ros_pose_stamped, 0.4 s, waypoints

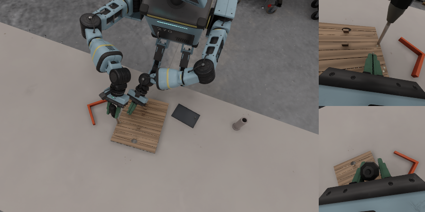R 710 -147 941, 54 -10 -83, -17 -98 0, 35. L 628 -102 810, 77 -25 -58, -28 -96 3, 2. Base. Camera 1010 138 1811, -42 -8 -90, -28 96 5
right_pose: {position: {x: 0.7096, y: -0.1469, z: 0.9410}, orientation: {x: 0.954, y: -0.084, z: 0.287, w: 0.026}}
right_gripper: {position: 0.0349}
left_pose: {position: {x: 0.6281, y: -0.1025, z: 0.8099}, orientation: {x: 0.881, y: -0.121, z: 0.450, w: 0.078}}
left_gripper: {position: 0.0016}
base: {forward: 0.0000, left: 0.0000, turn_left: 0.000}

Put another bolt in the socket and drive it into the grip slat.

right_pose: {position: {x: 0.7097, y: -0.1465, z: 0.9357}, orientation: {x: 0.954, y: -0.085, z: 0.286, w: 0.025}}
right_gripper: {position: 0.0001}
left_pose: {position: {x: 0.6292, y: -0.1063, z: 0.7919}, orientation: {x: 0.877, y: -0.133, z: 0.457, w: 0.071}}
left_gripper: {position: 0.0000}
base: {forward: 0.0001, left: 0.0002, turn_left: 0.000}
